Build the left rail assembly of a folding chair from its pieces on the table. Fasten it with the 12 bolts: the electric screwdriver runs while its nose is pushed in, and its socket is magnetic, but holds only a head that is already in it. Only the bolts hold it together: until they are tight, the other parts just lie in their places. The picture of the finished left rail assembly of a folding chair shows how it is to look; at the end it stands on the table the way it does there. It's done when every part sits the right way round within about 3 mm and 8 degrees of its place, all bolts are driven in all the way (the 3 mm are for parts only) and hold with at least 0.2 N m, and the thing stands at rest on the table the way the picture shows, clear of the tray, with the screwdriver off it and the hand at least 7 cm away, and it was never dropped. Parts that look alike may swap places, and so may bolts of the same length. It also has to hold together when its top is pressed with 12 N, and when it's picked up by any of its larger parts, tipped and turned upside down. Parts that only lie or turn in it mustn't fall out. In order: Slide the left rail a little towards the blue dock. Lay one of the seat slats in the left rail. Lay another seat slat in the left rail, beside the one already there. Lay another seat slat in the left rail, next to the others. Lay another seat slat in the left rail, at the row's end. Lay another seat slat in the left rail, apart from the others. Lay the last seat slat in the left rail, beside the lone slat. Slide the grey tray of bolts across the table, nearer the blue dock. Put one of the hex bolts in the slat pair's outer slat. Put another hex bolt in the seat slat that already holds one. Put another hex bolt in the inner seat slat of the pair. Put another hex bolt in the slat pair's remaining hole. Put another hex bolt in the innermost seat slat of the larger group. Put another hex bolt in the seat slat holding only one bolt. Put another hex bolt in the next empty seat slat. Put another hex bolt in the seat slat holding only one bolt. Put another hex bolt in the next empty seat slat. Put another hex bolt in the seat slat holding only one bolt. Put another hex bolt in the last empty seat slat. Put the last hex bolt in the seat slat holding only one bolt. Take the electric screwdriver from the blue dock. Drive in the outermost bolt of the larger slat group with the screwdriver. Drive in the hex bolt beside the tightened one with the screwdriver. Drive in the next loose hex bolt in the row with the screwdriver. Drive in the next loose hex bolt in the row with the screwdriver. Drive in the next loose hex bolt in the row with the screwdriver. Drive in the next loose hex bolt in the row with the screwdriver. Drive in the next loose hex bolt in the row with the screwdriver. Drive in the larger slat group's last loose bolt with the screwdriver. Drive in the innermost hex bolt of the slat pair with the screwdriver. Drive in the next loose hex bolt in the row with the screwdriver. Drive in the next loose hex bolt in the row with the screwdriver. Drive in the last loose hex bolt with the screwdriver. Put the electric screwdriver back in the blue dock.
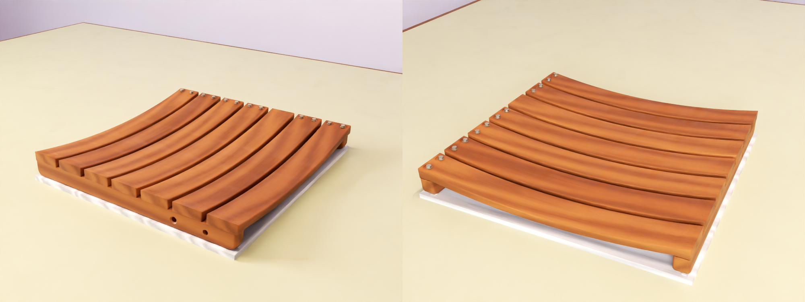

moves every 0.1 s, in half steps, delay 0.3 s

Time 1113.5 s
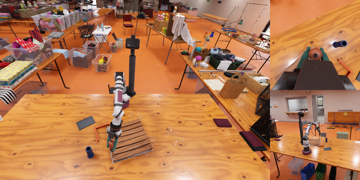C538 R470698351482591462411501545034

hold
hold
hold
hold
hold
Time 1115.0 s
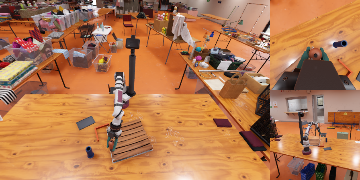C538 R470698351482591463411501545034

hold
hold
hold
hold
hold
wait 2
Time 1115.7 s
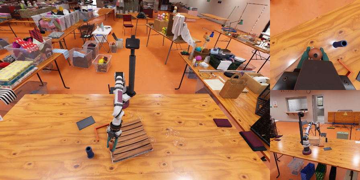C538 R470698351482591462411501545034

hold
hold
hold
hold
R498498499
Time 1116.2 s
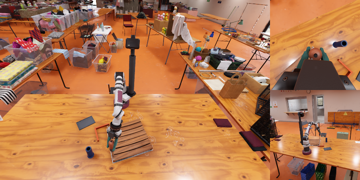C538 R470698351482591463411501545034

hold
R500496500
R502494501
R502492501
hold
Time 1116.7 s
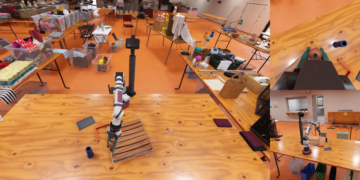C538 R470698351482591463411501545034

R502496501
R501494502
R501494502
hold
R500496500
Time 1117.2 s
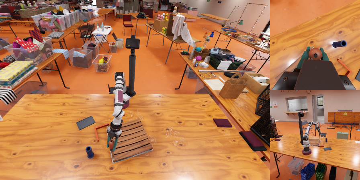C538 R470697351481591463411500545034

hold
hold
hold
hold
hold
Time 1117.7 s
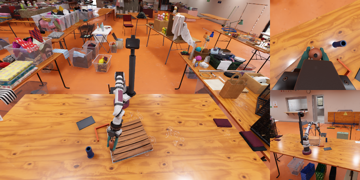C538 R470697351481591463411500545034

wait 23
R499496502
R499492504
R494490513
R489492524
R490494526
R494496521
hold
R499500504
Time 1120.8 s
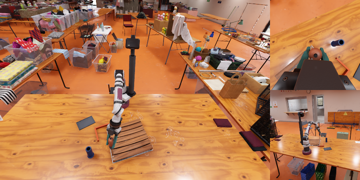C538 R468695355481591462410500545034

hold
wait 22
R502500501
R502502501
R500504500
R500504500
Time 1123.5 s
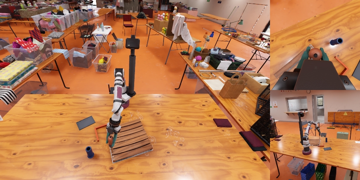C538 R468695356481591463411500545034

R500506500
R502508501
R502506501
R500506500
hold
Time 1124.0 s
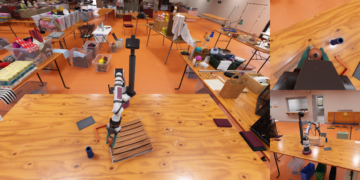C538 R468697356481591463411500545034

R500502500
R500498500
R500496500
hold
hold
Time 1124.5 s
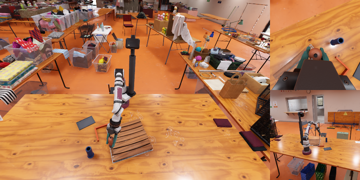C538 R468697356481591463411500545034

hold
hold
R502500501
R502502501
R502504501
R500508500
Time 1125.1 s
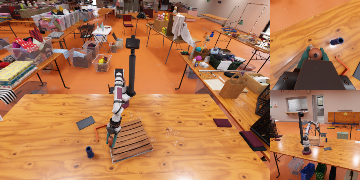C538 R468697356481591463411500545034

R500510500
hold
R500508500
hold
hold
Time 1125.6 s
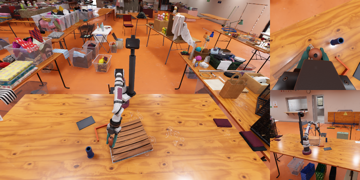C538 R468697356481591463411500545034

hold
hold
hold
hold
R500508500
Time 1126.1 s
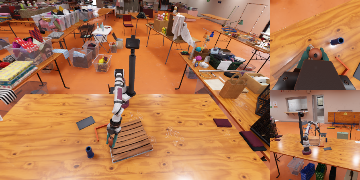C538 R468697356481591463411500545034

hold
hold
hold
hold
R499508502
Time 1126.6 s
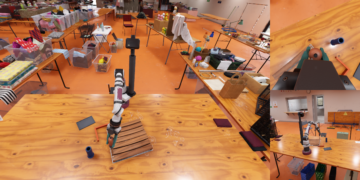C538 R468698356481591463411500545034

hold
hold
hold
R502506501
hold
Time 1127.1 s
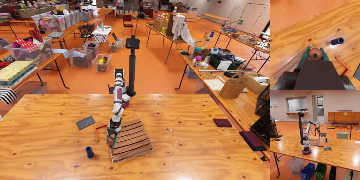C538 R468698356481591463411500545034

hold
hold
R500506500
hold
hold
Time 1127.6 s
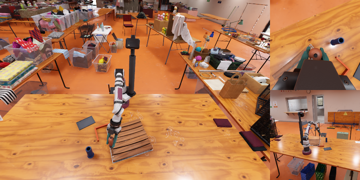C538 R468698356481591463411499545034

R500508500
hold
hold
hold
hold
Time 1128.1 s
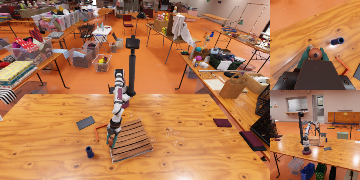C538 R468698356481591463411499545034

hold
R498506501
hold
hold
R500508500
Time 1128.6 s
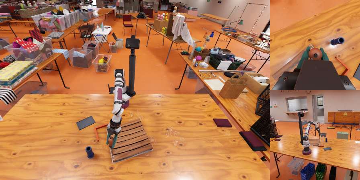C538 R468698356481591463411500545034

hold
hold
hold
hold
hold
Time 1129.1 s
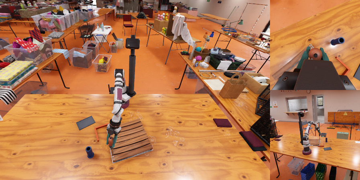C538 R468698356481591463411500545034

R499508502
hold
hold
hold
hold
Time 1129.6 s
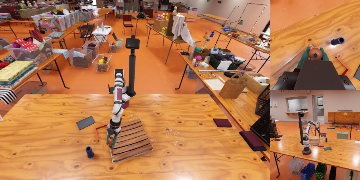C538 R468699356481591462410500545034

R500508500
hold
hold
hold
R500508500
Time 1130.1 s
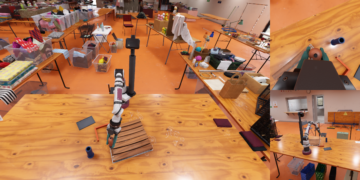C538 R468699356481591463411500545034

hold
hold
R499508502
hold
hold
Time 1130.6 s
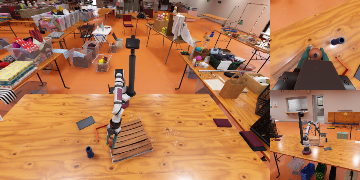C538 R468699356481591463410500545034

R498510499
hold
hold
R499502502
R499494502
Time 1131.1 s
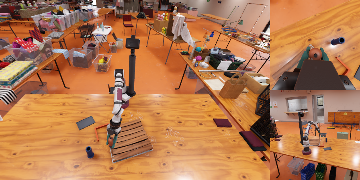C538 R468699356481591463410500545034

R499494502
hold
hold
hold
hold
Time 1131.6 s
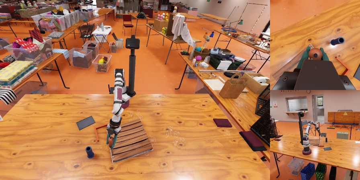C538 R468698357481591462411500545034

hold
hold
R498498499
hold
R500494500
hold
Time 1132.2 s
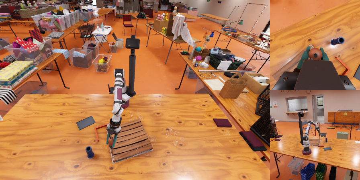C538 R468698357481591462411500545034

R502492501
hold
R504494501
R504494501
R502494501
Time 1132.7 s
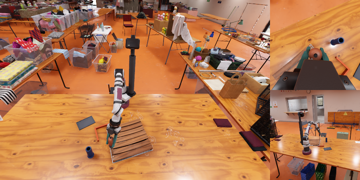C538 R468698356481591463411500545034

hold
hold
hold
R500498500
hold
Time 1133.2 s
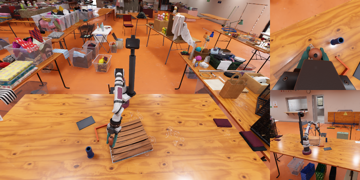C538 R469697357481591463411500545034

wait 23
R500496500
R499494502
R496492507
R491492516
R489494522
R490496518
R492498512
hold
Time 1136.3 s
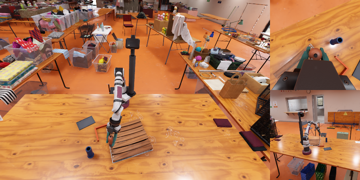C538 R468696358481591463410500545034

R499498502
hold
hold
hold
hold
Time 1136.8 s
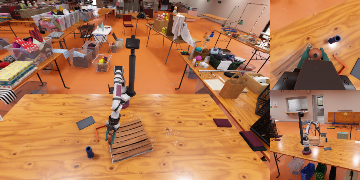C538 R466695361481591463411500545034

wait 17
R500500500
R499504502
R501504502
hold
R502502501
R502504501
R502504501
R500506500
